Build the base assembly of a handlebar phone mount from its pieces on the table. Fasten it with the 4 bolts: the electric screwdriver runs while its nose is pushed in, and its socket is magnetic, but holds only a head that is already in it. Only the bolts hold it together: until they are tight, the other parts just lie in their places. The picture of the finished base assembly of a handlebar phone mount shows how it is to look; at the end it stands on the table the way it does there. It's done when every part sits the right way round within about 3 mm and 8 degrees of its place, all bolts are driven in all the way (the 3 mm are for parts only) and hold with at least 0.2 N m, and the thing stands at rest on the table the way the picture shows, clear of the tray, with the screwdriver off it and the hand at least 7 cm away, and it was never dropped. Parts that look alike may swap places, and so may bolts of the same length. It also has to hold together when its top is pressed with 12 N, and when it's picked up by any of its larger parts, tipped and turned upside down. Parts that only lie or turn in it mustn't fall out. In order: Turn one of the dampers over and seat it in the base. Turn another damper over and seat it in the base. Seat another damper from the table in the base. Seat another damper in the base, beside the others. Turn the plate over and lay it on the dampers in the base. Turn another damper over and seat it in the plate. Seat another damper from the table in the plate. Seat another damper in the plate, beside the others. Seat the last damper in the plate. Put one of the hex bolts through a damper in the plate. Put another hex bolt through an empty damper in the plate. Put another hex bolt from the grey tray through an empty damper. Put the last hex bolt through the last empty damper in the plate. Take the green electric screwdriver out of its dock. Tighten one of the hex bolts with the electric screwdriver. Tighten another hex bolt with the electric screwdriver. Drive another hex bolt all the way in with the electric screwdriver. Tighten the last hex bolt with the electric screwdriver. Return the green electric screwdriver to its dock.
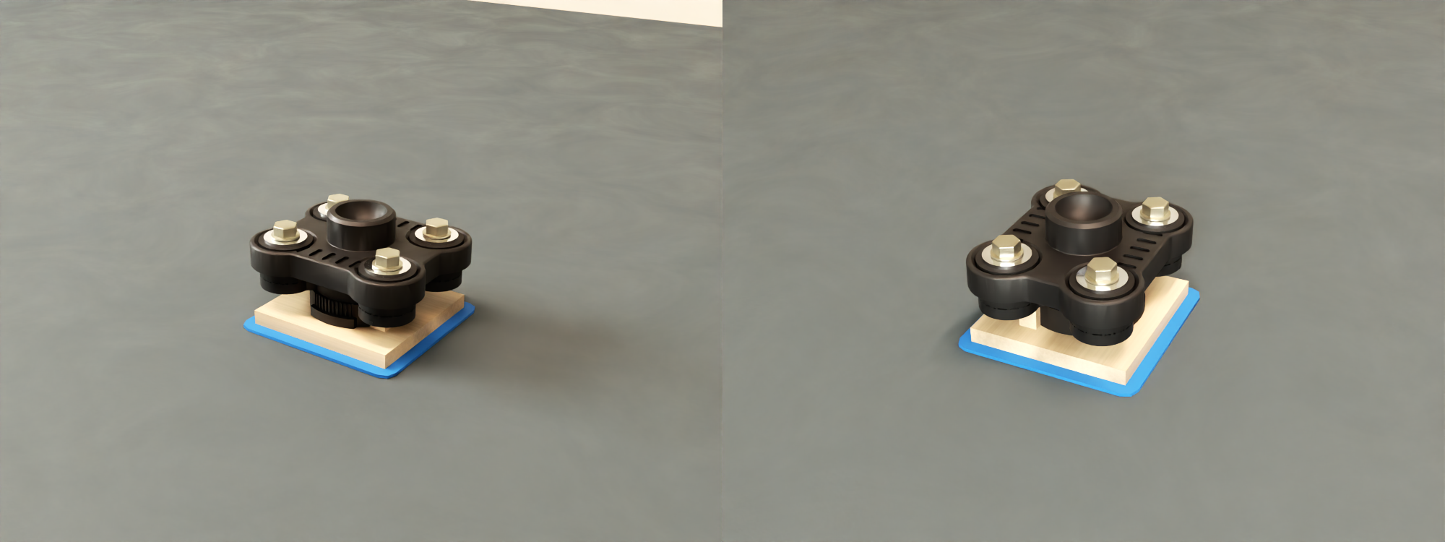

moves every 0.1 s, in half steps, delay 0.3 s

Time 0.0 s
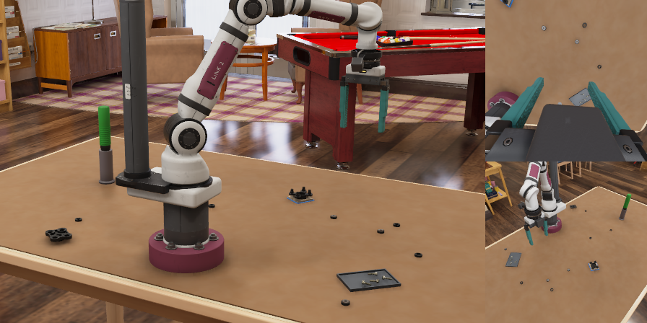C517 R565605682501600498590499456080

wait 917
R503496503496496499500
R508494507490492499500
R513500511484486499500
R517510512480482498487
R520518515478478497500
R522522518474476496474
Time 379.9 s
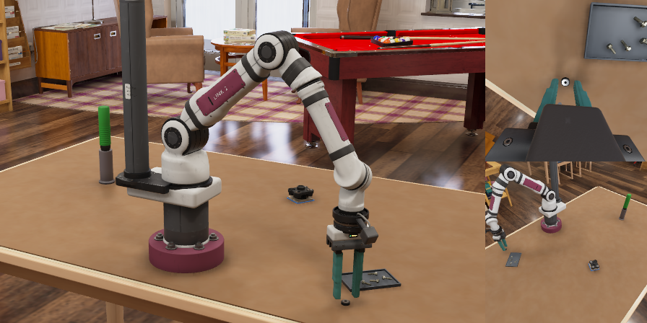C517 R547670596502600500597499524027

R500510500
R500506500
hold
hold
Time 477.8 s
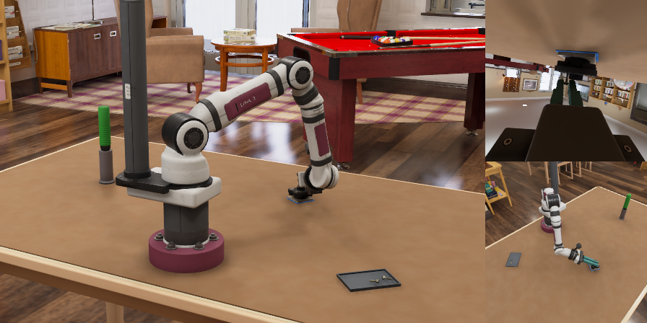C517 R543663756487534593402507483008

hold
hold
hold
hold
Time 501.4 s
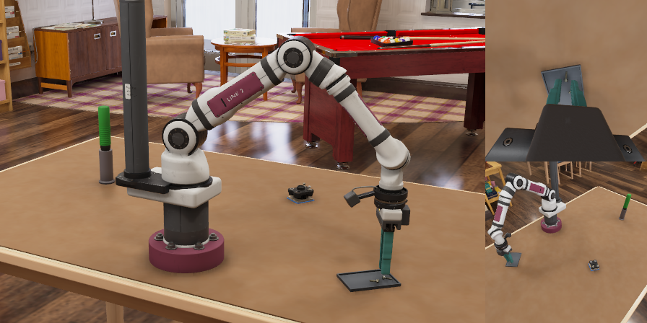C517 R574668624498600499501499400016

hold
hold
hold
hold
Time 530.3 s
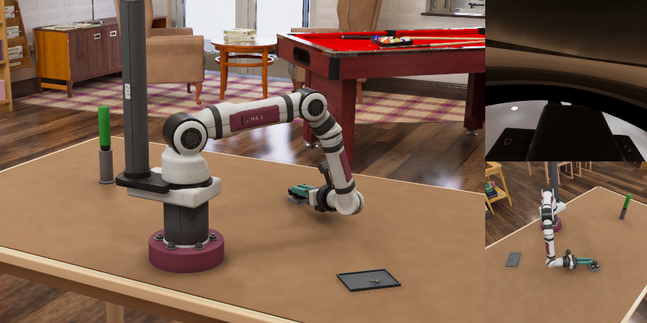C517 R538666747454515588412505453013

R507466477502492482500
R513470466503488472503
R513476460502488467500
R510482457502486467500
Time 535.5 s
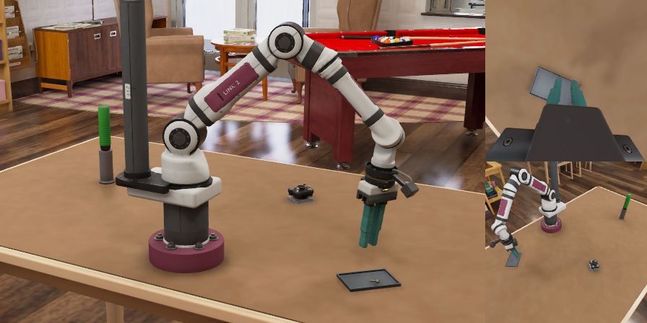C517 R564658632493600505580503559016

R509520461490470492500
R509522465490472492500
R507524471492478493500
R506524481495484496500
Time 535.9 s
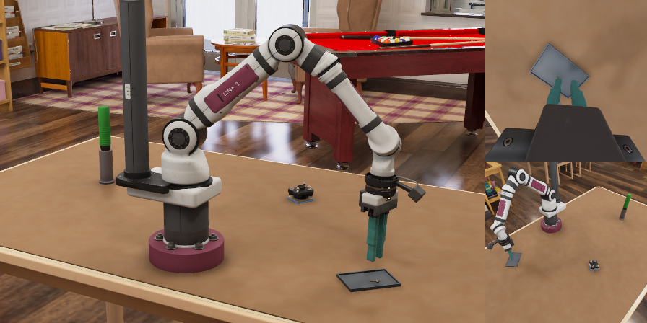C517 R567663621500600497561502579016

R504522489497490497500
R502516494497494497500
R501508498
hold
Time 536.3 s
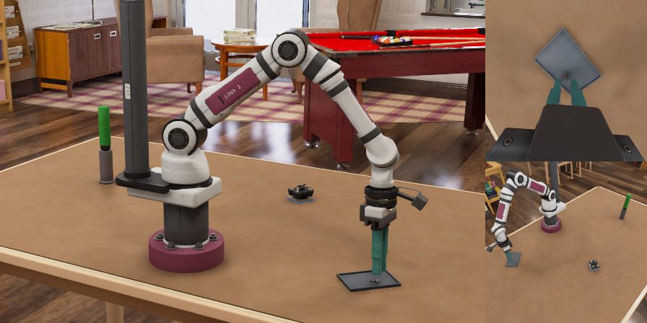C517 R568667616504600493551504586016

hold
hold
hold
hold
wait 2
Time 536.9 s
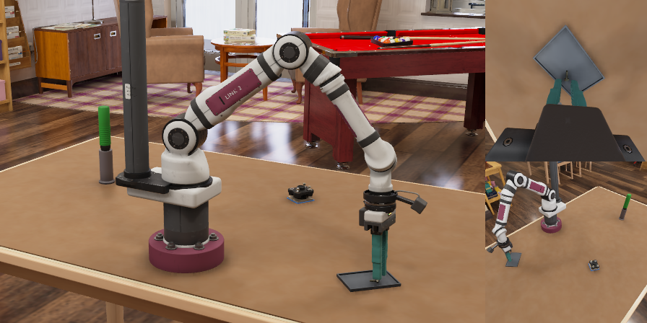C517 R568669616505600492550504587016

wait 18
R501504498
R503510499
R503514499
R501516498
R501512498
hold
R500502500500500500500
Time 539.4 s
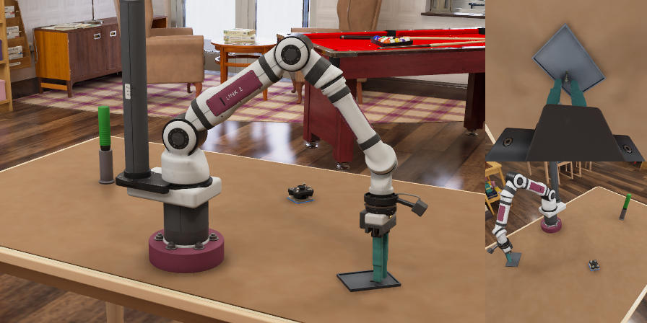C517 R569671616505600492550504587016

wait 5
R500502500500500500484
hold
hold
hold
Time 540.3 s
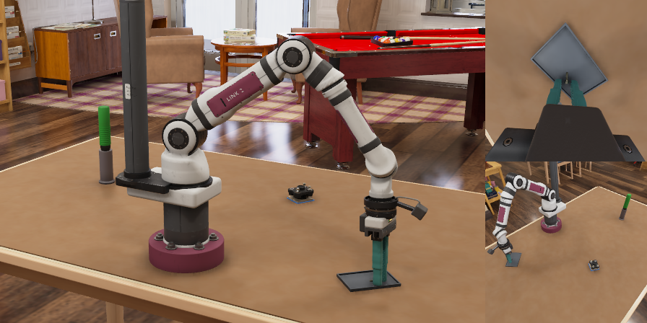C517 R568672615505600492550504587016

hold
hold
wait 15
R500500500
R499486502
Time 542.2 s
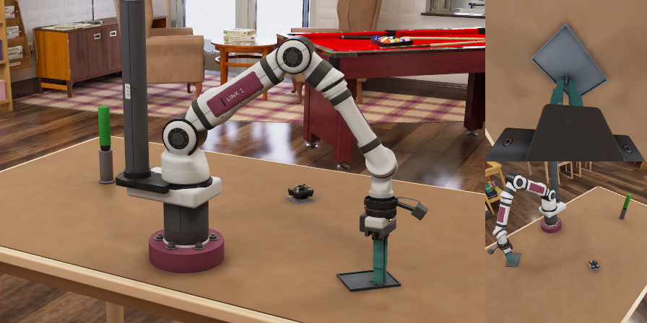C517 R568672615505600492550504587008

R499468504
R494452517496498499500
R491442535489496496500
R486444556483494494500
R478454573479492493500
R476464580478490489500
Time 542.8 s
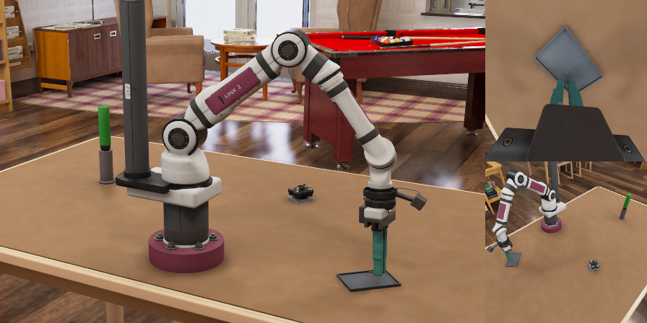C517 R568666617506599491549505587008

R478472581479490487500
R480478582481492487500
R479482584482492486500
R476484587480490483500
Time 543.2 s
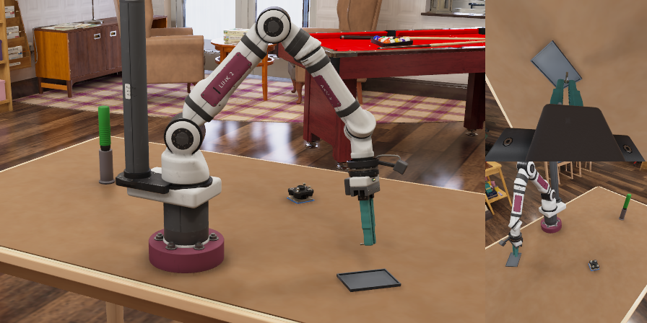C517 R564655631514596476545515588008

R473486588481488481500
R475490589483488480500
R477492591484490478500
R476494593485490476500
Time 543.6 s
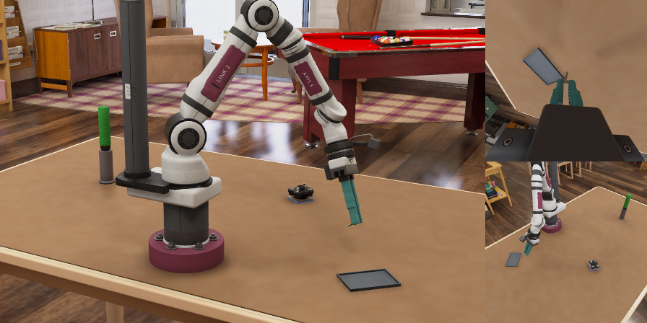C517 R559651649527589463541524588008

R473494594485490474500
R471494596488488473500
R468496597490488472500
R470496598492490472500
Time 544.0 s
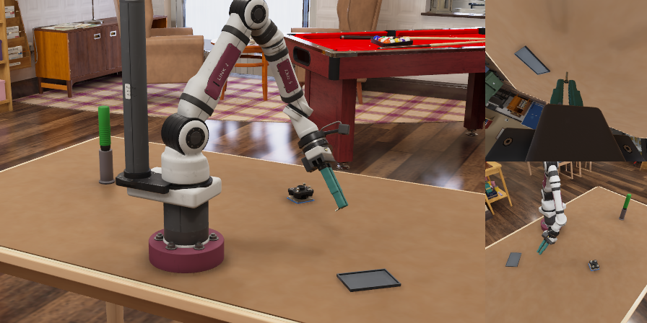C517 R554649669545577455538529588008

R475496597495490471500
R477498598495488469500
R477502598497488470500
R476504599499488470500
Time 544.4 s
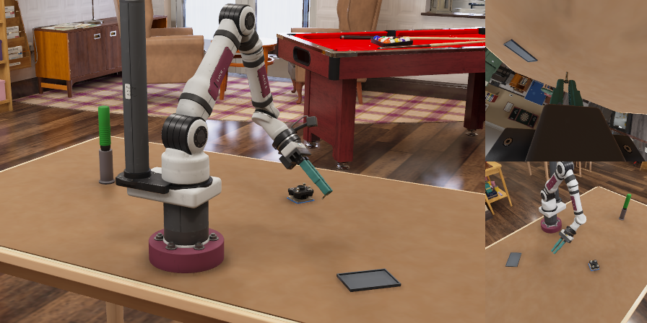C517 R547647689564561453537528588008

R478508600502488469500
R477510598504486468500
R475510597506486468500
R472512598508488469500
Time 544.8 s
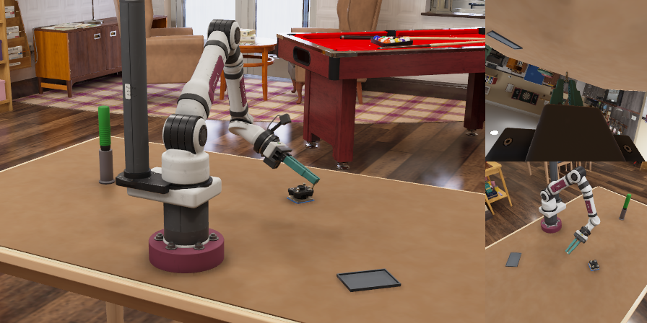C517 R542648710579544458536522591008

R472516598509488471500
R475520589511488474500
R479526577510488476500
R485530560508490482500
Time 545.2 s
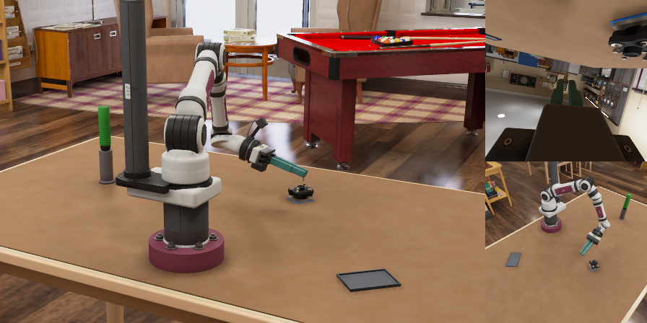C517 R536650731590526466533511594008

R488530544506492487500
R494528525504494493500
R497526510
R499516504
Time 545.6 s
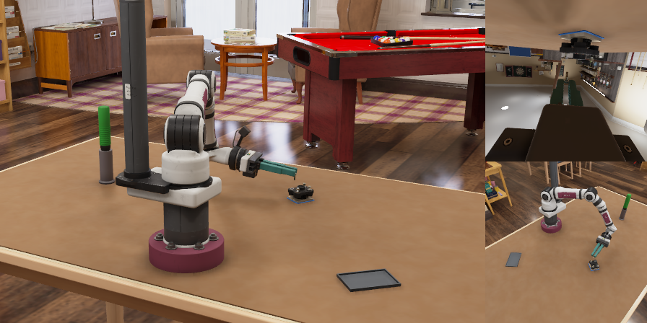C517 R532656747596512473527499596008

hold
hold
hold
hold
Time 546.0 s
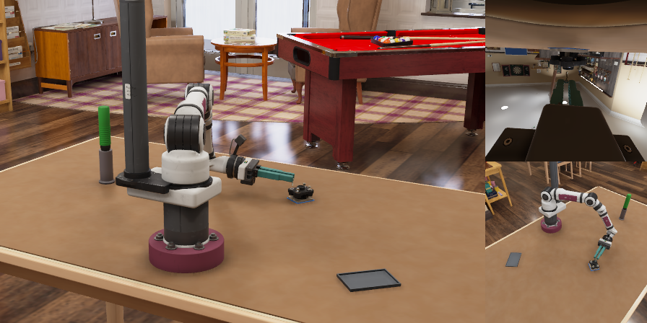C517 R531661751597509476525497597008

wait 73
R501504498
R499508497
R499510497
R498512499
hold
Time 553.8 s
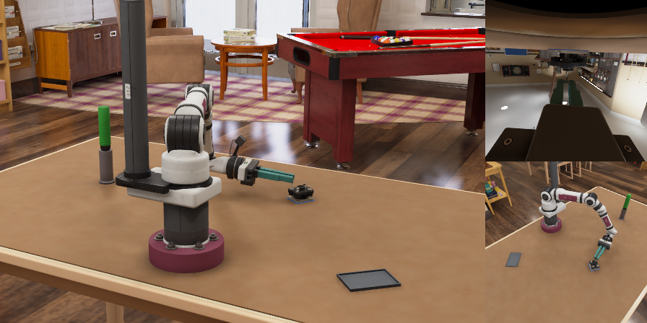C517 R531661750597509476525497597008

hold
hold
hold
R502500501
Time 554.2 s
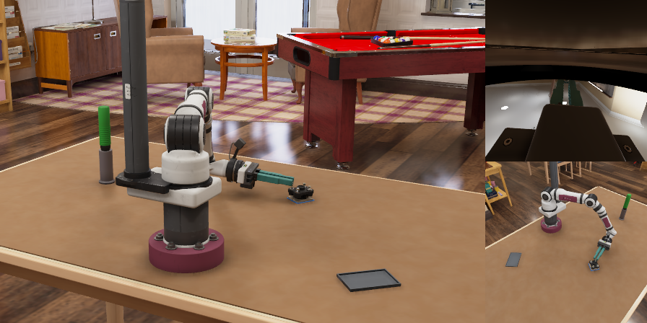C517 R531663750597509476525497597008

R503502499
R503504499
hold
hold
R500502500
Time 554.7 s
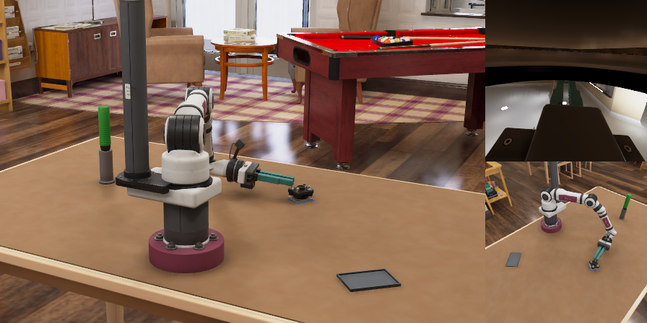C517 R531663750597509476524497597008

R500504500
R500504500
R500506500
R500508500
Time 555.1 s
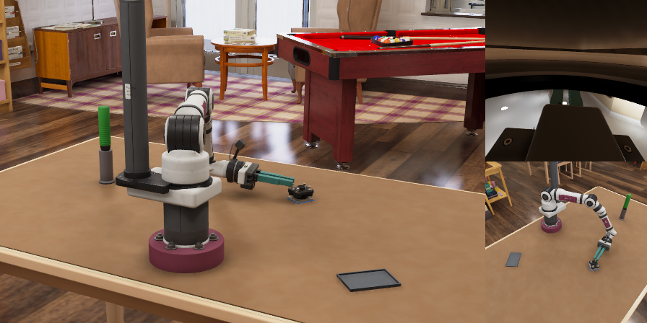C517 R531664750597509476525497597008

R500508500
hold
R500504500
hold
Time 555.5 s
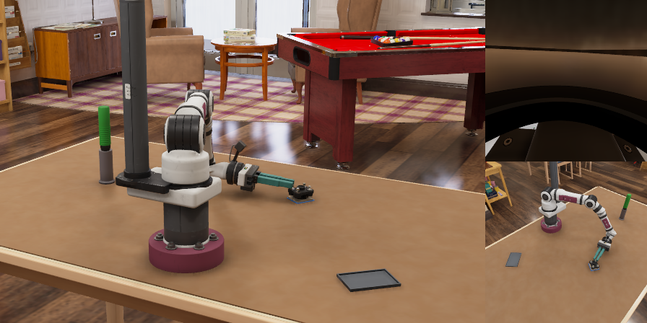C517 R531665750597509476525497597008

hold
R502502501
hold
hold
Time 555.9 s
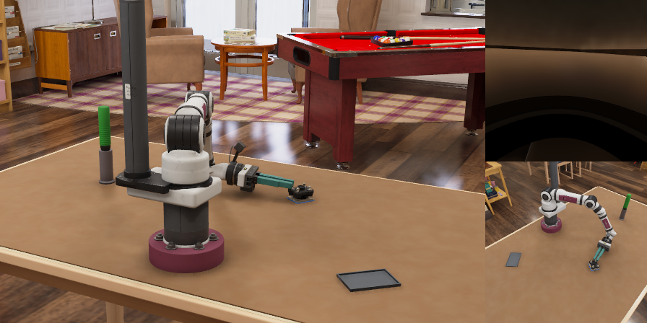C517 R531665750597509476525496597008

hold
hold
hold
hold
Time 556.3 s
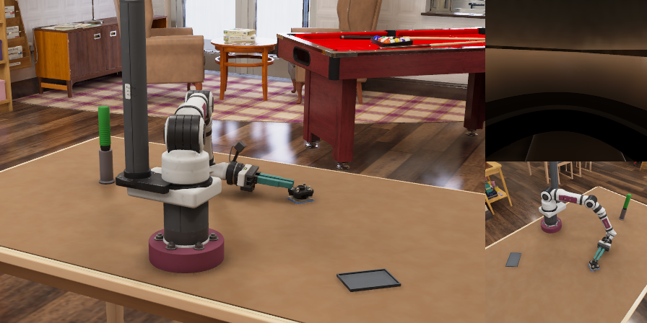C517 R531665750597509476525497597008

hold
hold
hold
R500502500
R500502500500500500515
R500502500500500500505
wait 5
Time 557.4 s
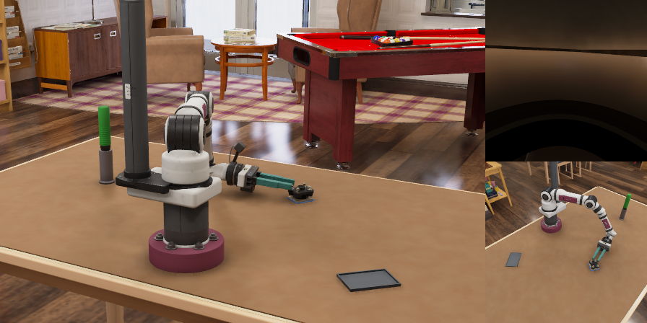C517 R531665750597509476525497597023

hold
hold
hold
hold
hold
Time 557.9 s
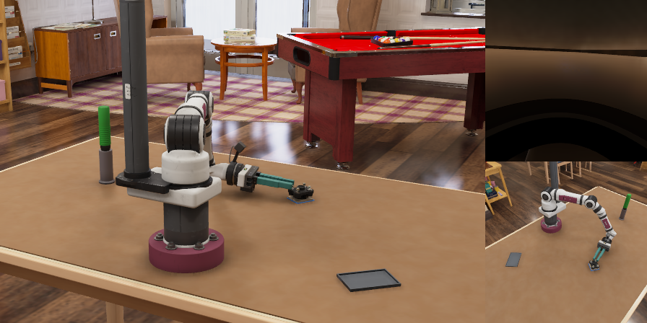C517 R531665750597509476525497597013

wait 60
R500490500
R500474500
R495454503502500501500
R486432504505502504500
R472420508508504507509
R459418510514504509500
R445422514517506512518
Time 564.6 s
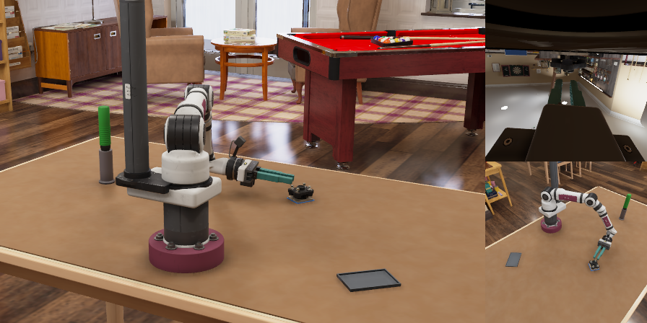C517 R530660751597509476524496597013

R434426516520508515500
R424432519524510518510
R419438522525510521500
R415444523527508521509
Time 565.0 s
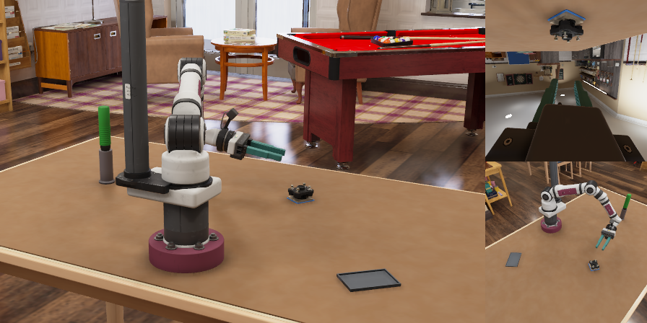C517 R522643753595519475527489596031

R413450522527508521500
R411456521528510524500
R409462521527510526500
R408468523525510527500
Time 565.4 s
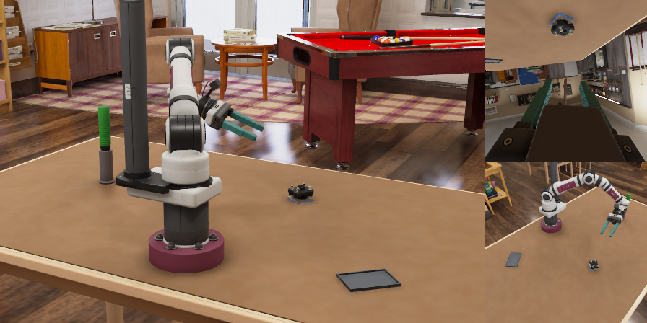C517 R504629758590537475535476591050

R410474525525510527500
R410476525527508528500
R410474525527508528500
R411474528524508529500
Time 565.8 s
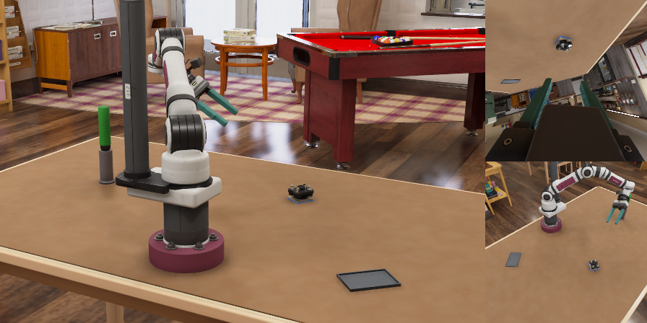C517 R485620762579557479546466582050

R411476528524508529500
R411480528524510529500
R409484527524510531500
R409488527522508530500
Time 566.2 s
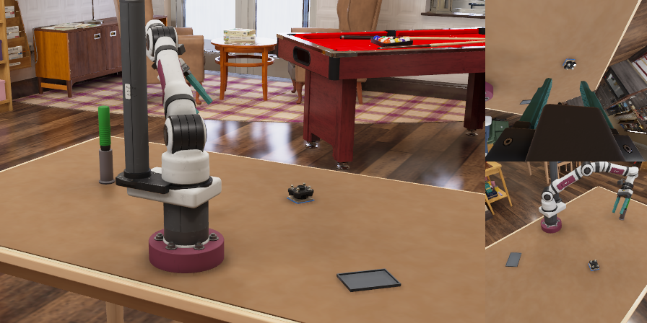C517 R465614768565575487558462572050

R408490525522508530500
R408492525521508532500
R408492525523508533500
R407494526521508532500
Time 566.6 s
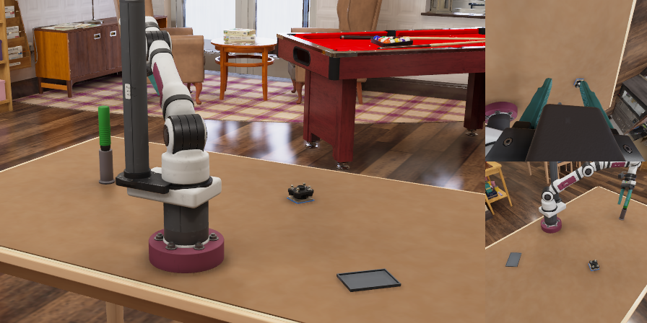C517 R446610774547588498570464562050

R407496528520508534500
R407500528520508534500
R407504528520508534500
R410506530519508533500
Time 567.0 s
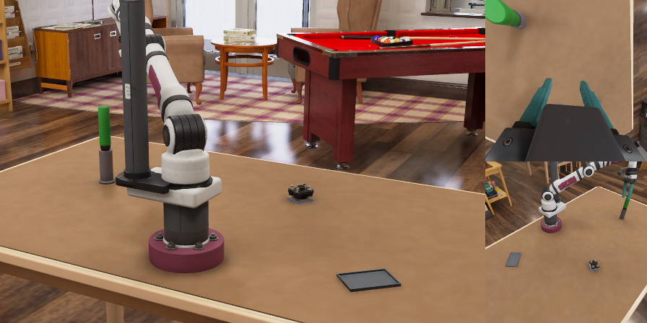C517 R427608779527596510581472552050

R417510528517508531500
R429516523514506528500
R441520519511504525500
R458522514509502518500
